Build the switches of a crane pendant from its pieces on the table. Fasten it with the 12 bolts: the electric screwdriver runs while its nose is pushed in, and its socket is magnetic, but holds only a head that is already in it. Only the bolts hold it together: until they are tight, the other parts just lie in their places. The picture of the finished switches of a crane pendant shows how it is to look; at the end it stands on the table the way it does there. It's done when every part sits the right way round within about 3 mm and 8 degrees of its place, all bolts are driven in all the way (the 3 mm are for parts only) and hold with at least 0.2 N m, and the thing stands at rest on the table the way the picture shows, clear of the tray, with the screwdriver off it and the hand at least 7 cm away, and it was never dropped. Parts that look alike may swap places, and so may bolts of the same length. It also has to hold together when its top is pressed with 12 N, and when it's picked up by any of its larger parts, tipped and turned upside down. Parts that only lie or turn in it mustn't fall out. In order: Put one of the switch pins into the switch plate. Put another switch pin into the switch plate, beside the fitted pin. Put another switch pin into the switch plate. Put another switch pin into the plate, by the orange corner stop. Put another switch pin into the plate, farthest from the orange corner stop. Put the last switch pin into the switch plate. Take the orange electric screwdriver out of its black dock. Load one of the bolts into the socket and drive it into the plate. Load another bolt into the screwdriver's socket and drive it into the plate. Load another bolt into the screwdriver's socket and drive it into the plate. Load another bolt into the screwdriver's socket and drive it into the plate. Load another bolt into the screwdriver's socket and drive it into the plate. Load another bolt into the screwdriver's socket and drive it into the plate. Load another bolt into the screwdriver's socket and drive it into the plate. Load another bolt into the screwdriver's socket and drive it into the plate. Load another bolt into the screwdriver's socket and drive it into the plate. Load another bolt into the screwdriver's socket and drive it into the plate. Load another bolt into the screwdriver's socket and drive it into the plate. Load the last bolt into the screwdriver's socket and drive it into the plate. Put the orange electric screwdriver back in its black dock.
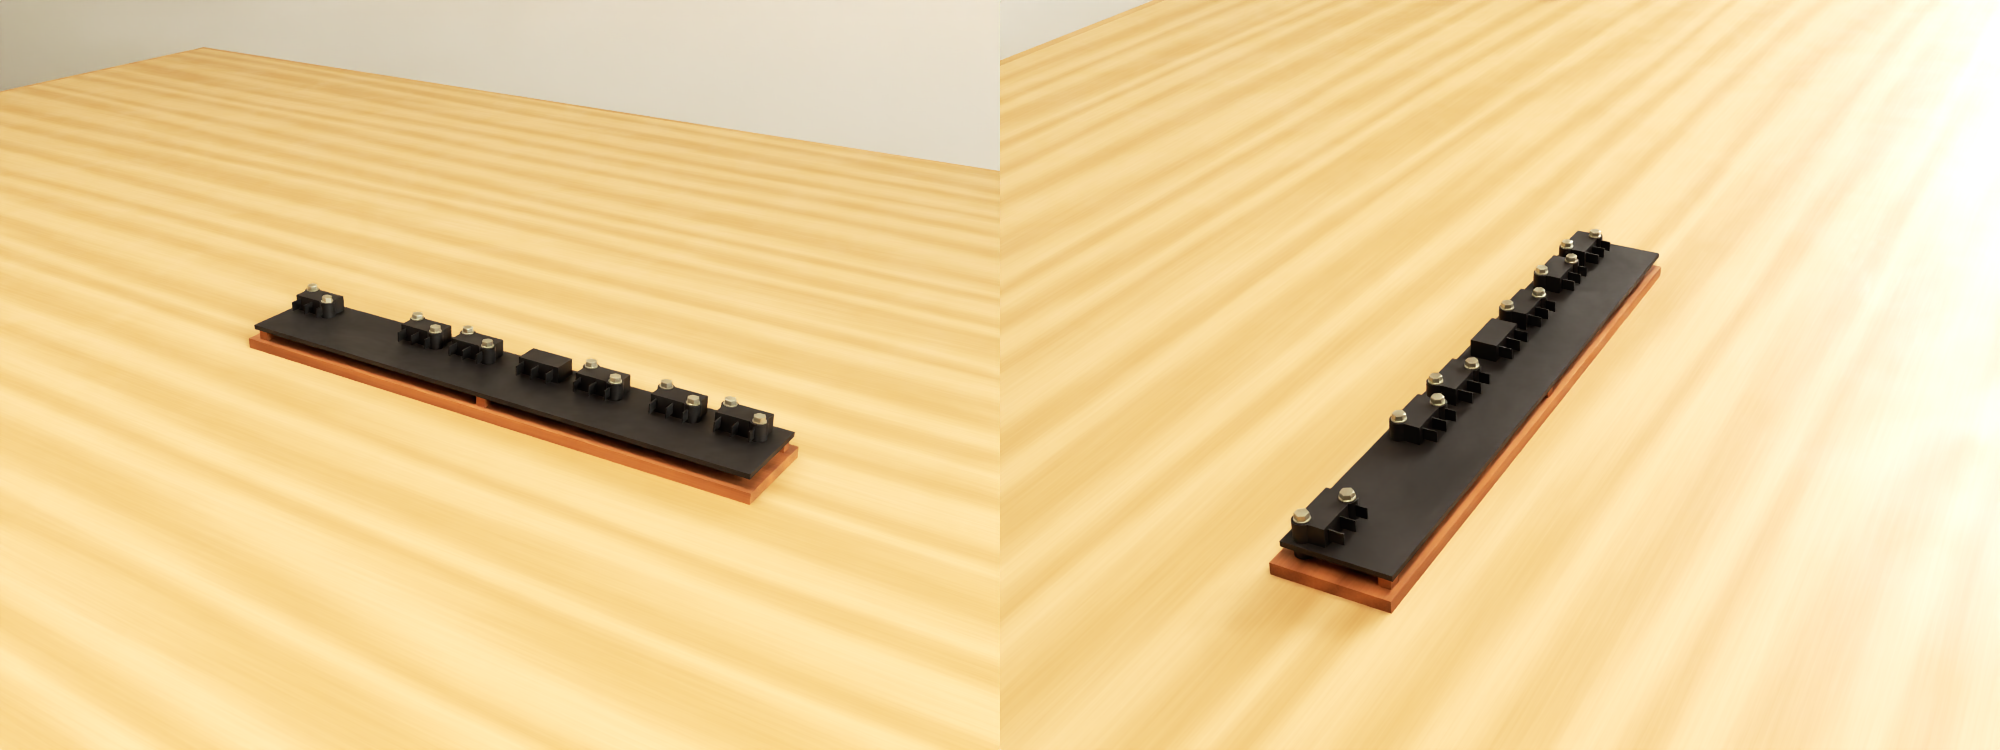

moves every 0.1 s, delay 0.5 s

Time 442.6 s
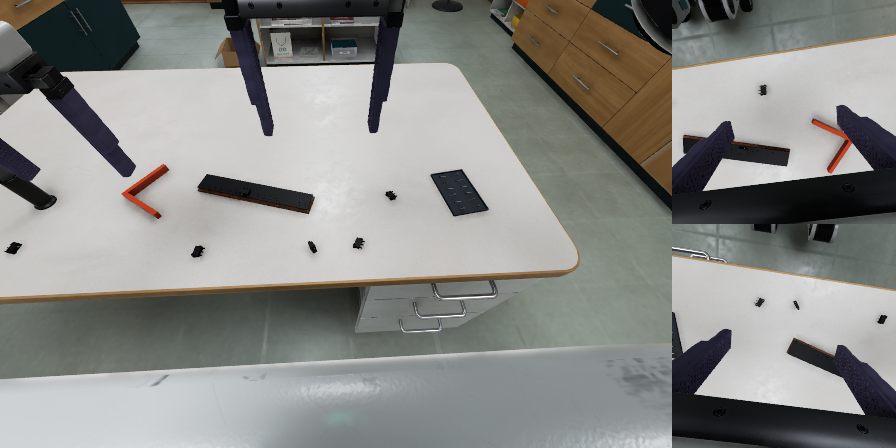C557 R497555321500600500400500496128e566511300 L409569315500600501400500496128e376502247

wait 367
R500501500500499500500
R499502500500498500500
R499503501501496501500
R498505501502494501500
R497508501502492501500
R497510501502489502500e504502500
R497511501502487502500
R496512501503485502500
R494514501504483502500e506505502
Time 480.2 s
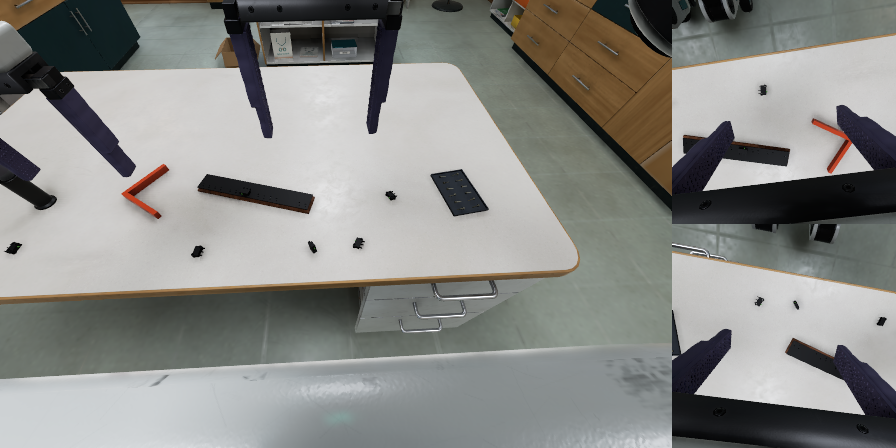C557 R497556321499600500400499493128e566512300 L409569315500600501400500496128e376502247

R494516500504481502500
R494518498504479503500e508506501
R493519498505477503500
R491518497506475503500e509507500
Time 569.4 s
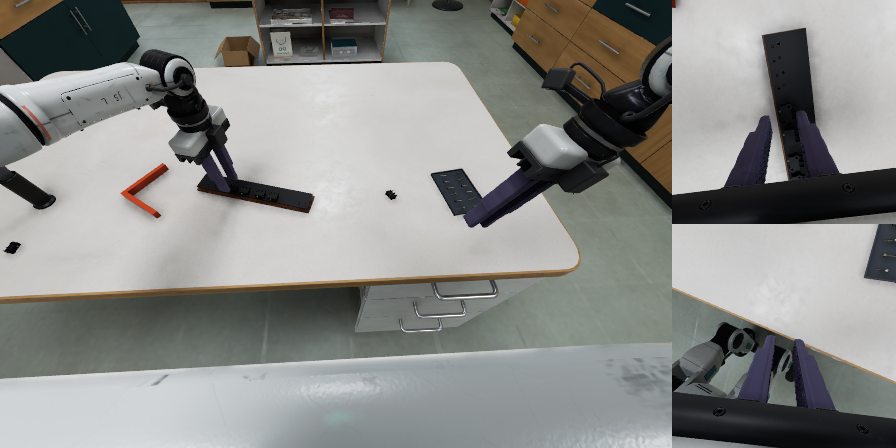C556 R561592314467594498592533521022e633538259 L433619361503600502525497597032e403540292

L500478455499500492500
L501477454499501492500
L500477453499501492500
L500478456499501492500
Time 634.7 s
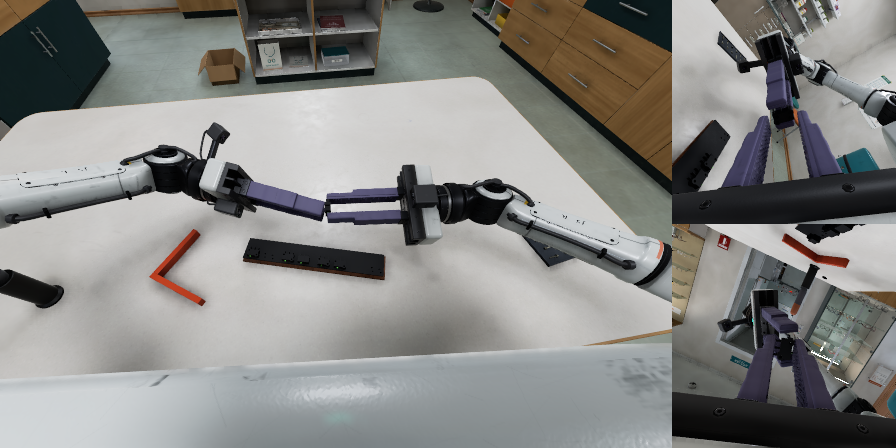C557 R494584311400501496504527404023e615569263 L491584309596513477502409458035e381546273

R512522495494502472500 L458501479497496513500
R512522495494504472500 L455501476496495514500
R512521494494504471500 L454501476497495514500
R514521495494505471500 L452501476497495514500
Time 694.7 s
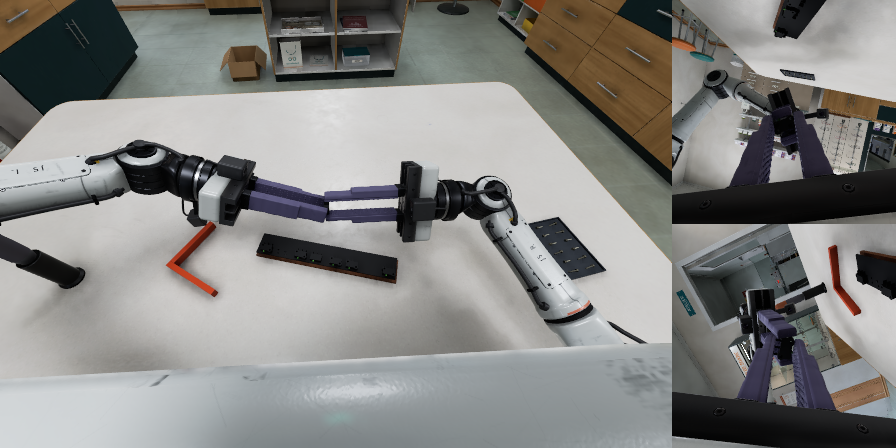C556 R496583315400501494504585448023e596598253 L496584314596529495495534594026e379541270

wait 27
L500500500500500500515
L500500500500500500510
hold
hold
hold
hold
R501500500 L499500500
R503500500 L497499500
R506501500 L493498500500500500521
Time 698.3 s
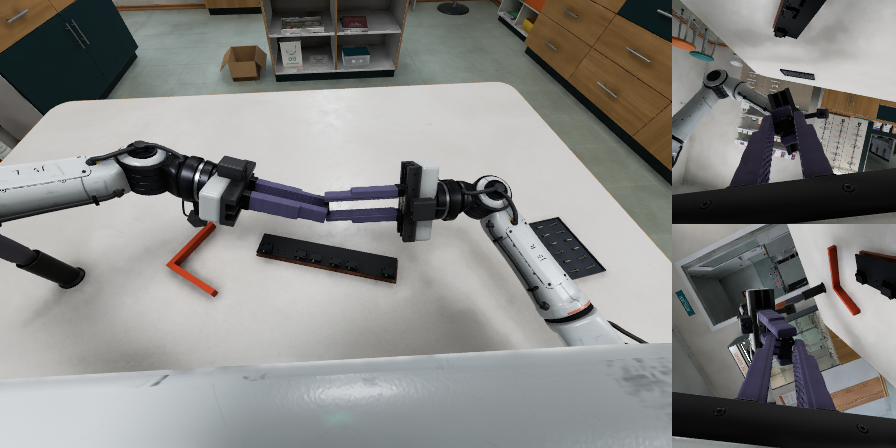C556 R496583315400502494505585448023e596598253 L496584314596529495495534594026e379541270

R508501500499500499500 L487496501
R505504501496500495500 L482495501503501501500
R496509501491501488500 L477494500510503503500
R487513500487502482500 L472494498518507506500
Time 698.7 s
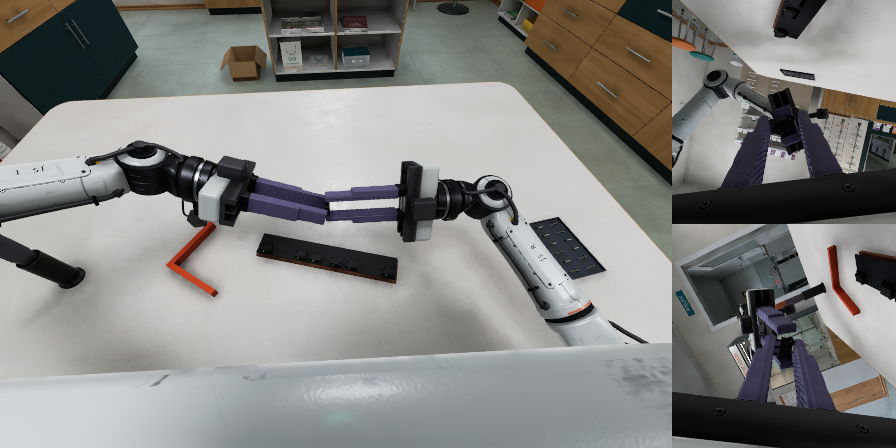C556 R496583315400502494505585448023e596598253 L496584314596529495495534594036e379541270

R482517500484504477500 L466494497528511509500
R481519501482506475500e502482532 L461495496535515512500
R482520500482508474500 L458495496537519513500
R484521500483509474500 L457494496536521513500
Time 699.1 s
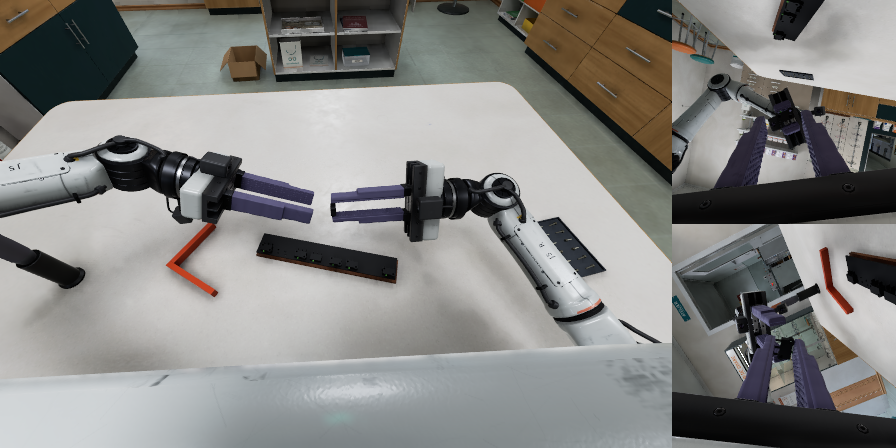C556 R498585315400507494509582444023e598596253 L489582314595530495496530595054e376539267

R485520501484511474500 L458494496535523514500
R485519502485513474500 L458494496534526514500
R485519501486515474500 L457495496533528514500
R485519501488516474500 L456495496531529514500
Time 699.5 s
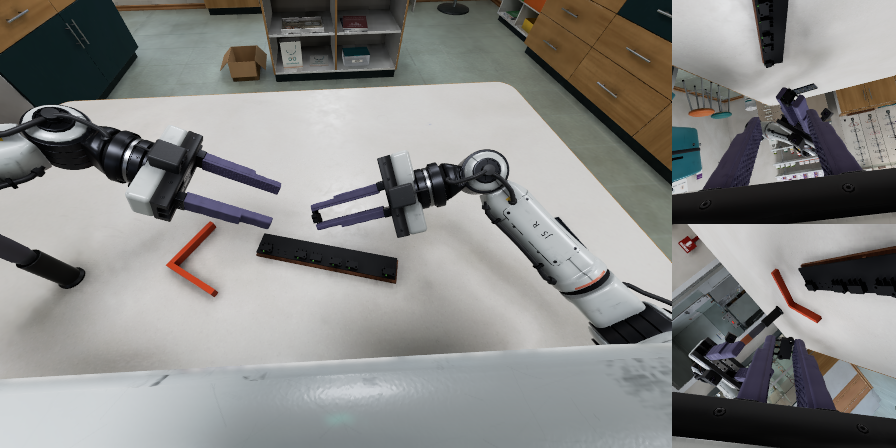C556 R490593315408539494530559425023e601589264 L474580313588546495513486598057e371534258

R486518501490517474500 L457494496529531514500
R487517500491519474500 L457494497527533514500
R486516500493520474500 L456494497524535514500e499493494
R486515500495519475500e441485513 L456494496522536515500
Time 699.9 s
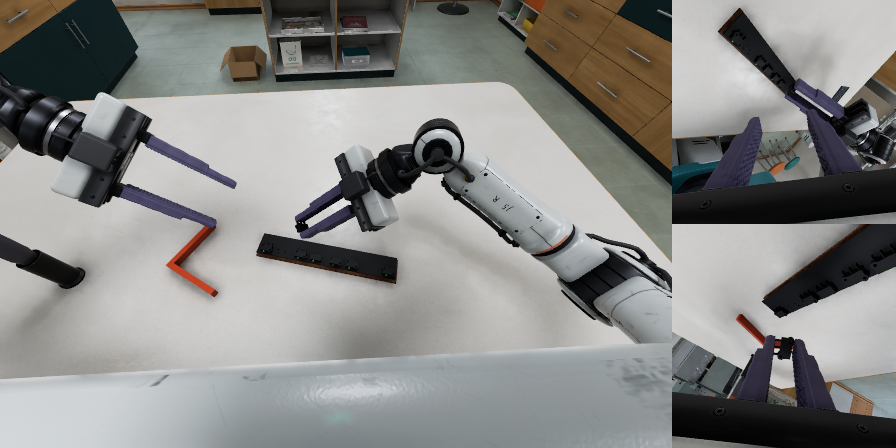C556 R483601315430571496532526409023e593582281 L455577311575566496552446567057e367530250

R487514501497519477500e434499497 L457492495521537515500
R489514501499517480500e433513482 L457492495519538514500
R491514499500513485500e449513479 L456493495516539515500
R495515499500508491500e470508485 L455492495513540515500
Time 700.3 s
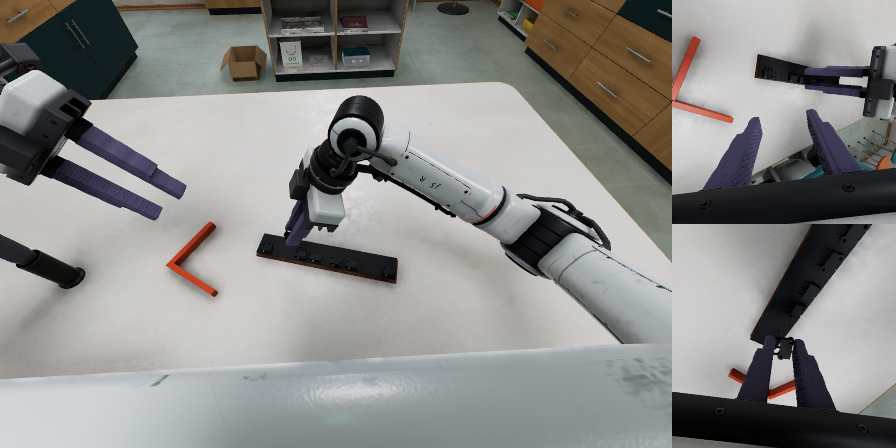C556 R477609315462592498511502401023e573575294 L435575309557582497582444508057e366529244

R498517501501503496500 L455491496511541515500
R499517501 L455491497509541515500
R499511500 L455492496506539515500
R500506500 L455493495504534513500
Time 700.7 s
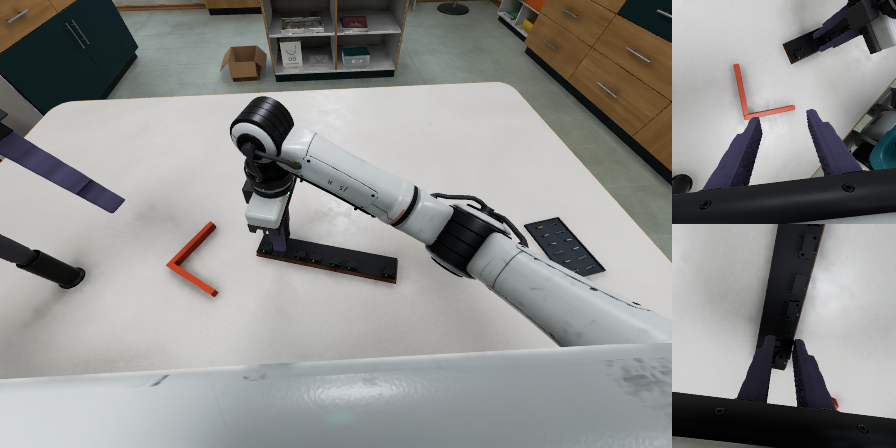C556 R472616316494600499484498401023e545574293 L415571307535594498579469446057e365526241

L456495495502524509500
L456497496500513506500
L456498496500505503500
L457499496
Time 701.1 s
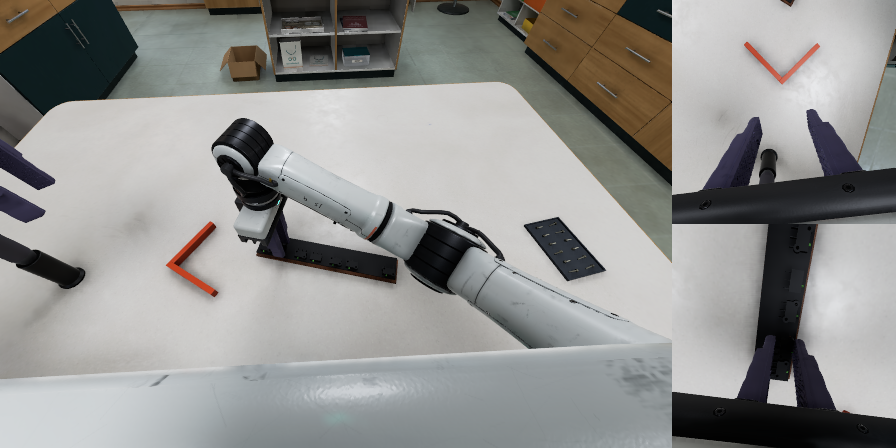C556 R471622316500600500480500402023e537577289 L395567305512599499535495407057e365526239

L460500496
L468500496
L481500498
L491500499
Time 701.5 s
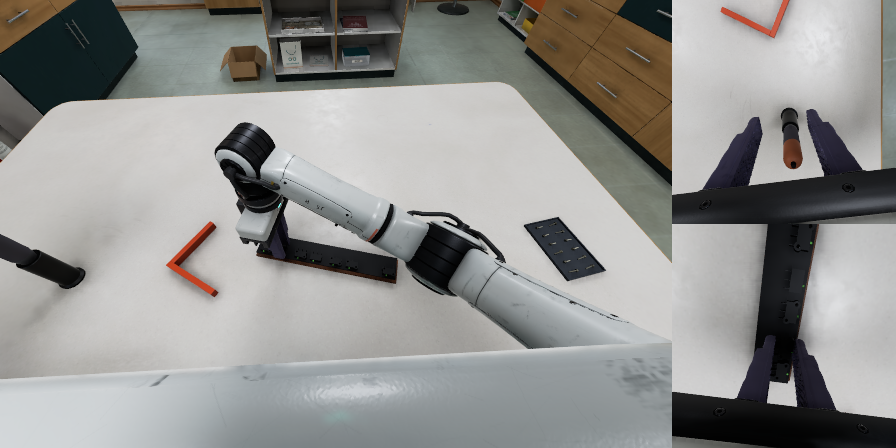C556 R471623316500600500480500402023e538577289 L375565303500600500506500400057e364527235

hold
L499500500
hold
hold
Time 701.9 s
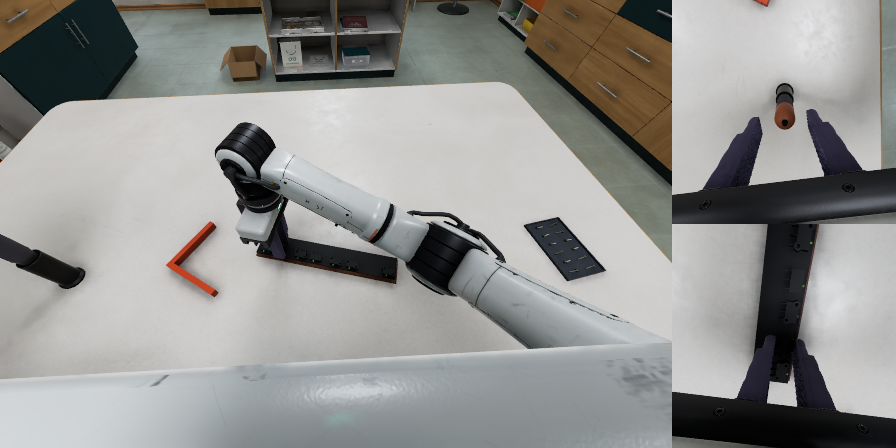C556 R471623316500600500480500402023e538577289 L360565301500600500505500400057e364528232

hold
hold
hold
hold
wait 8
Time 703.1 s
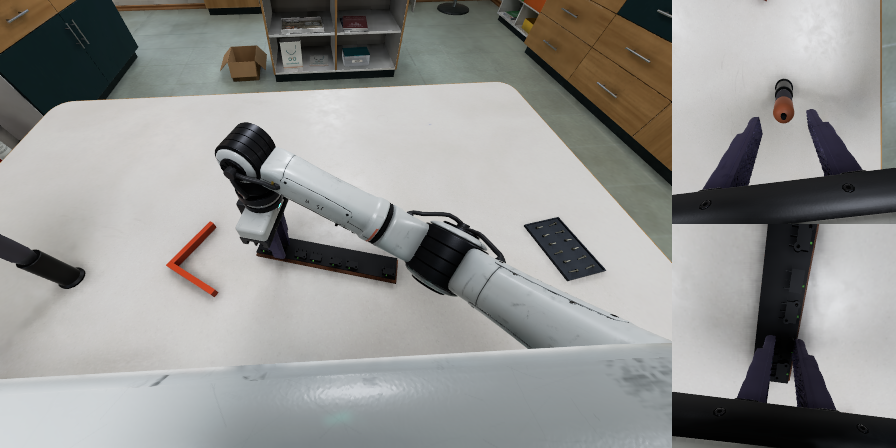C556 R471623316500600500480500402023e538577289 L358565301500600500505500400057e364528232

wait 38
R500501500
R500502500
R500503500
Re501498502
R500502500
R499503501
R500503500
R500502500
R500502500
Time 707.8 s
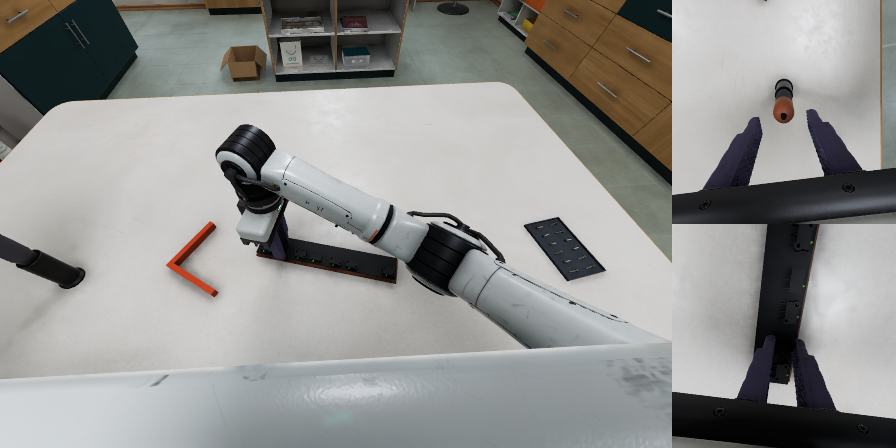C556 R471624316500600500480500402023e538578289 L358565301500600500505500400057e364528232

hold
hold
hold
hold
